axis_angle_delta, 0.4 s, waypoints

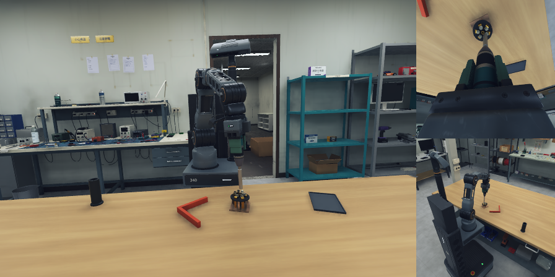R 454 171 224, -4 7 -100, -93 36 6, 35. Base. Camera 1158 143 369, -98 -11 -15, -10 99 -4

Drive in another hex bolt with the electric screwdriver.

position: 0.5 -0.4 -0.1; rotation: 0.22 0.17 0.96 12.3; gripper: 0.0
base: 0.0 0.0 0.0
